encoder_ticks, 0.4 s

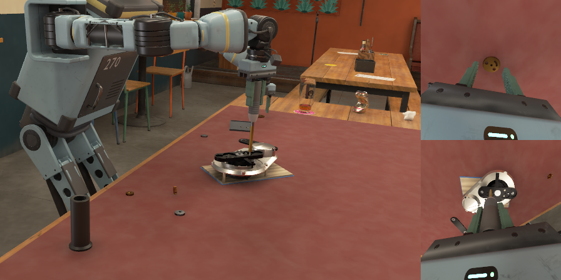R joints 117 19 -86 65 90 -95 77, 614 -129 235, 0 1 -100, -51 -86 -1, 31. L joints 92 67 -87 53 94 -71 103, 479 648 32, 0 0 -100, 89 46 0, 54. Torso joints 425. Base. Camera 906 -1508 532, -28 92 -29, 95 31 6
3381,2263,1072,2792,3077,963,2925,31,3100,2810,1058,2655,3117,1243,3215,54,425,0,0,2048

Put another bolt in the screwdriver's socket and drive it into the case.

3377,2262,1072,2790,3074,966,2924,0,3100,2809,1059,2653,3118,1243,3214,54,425,0,0,2048
